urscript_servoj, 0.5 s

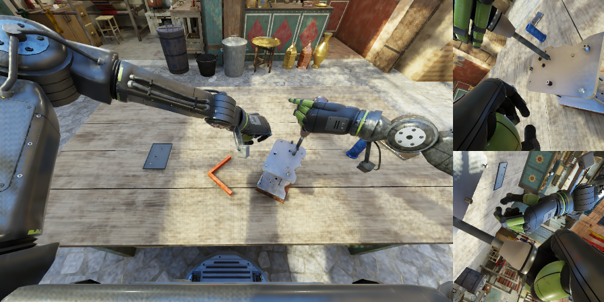R joints 60 83 -60 126 107 -17 -101, 486 -218 293, 95 16 -28, -17 98 -2, 0, tips 15 43 122, 21 49 125, 4 44 121, -12 47 122, -27 89 109. L joints 112 12 -120 102 68 -25 35, 476 -98 177, 27 -3 -96, -30 95 -12, 4, tips 17 -33 107, 18 -61 108, 7 -43 74, -10 -40 66, -21 -39 60. Torso joints 376. Base. Head 0 50. Camera 99 -2 580, 64 0 -77, 0 -100 0
servoj([1.0474, 1.4505, -1.0445, 2.2058, 1.8623, -0.2959, -1.7581]) # right
rq_move(255) # right
set_thumb([0.015, 0.043, 0.122]) # right
set_index([0.021, 0.049, 0.125]) # right
set_middle([0.004, 0.044, 0.121]) # right
set_ring([-0.012, 0.047, 0.122]) # right
set_little([-0.027, 0.089, 0.109]) # right
servoj([1.9622, 0.2142, -2.0882, 1.7741, 1.1784, -0.4402, 0.6062]) # left
rq_move(243) # left
set_thumb([0.017, -0.033, 0.107]) # left
set_index([0.018, -0.061, 0.108]) # left
set_middle([0.007, -0.043, 0.074]) # left
set_ring([-0.010, -0.040, 0.066]) # left
set_little([-0.021, -0.039, 0.060]) # left
set_torso([0.376])
set_base([0.000, 0.000, 0.0000])
set_head([0.0008, 0.8719])

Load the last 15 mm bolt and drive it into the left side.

servoj([1.0624, 1.4225, -1.0496, 2.1918, 1.8071, -0.3117, -1.7064]) # right
set_thumb([0.022, 0.065, 0.113]) # right
set_index([0.018, 0.022, 0.109]) # right
set_middle([0.004, 0.043, 0.121]) # right
set_base([0.000, 0.000, 0.0002])
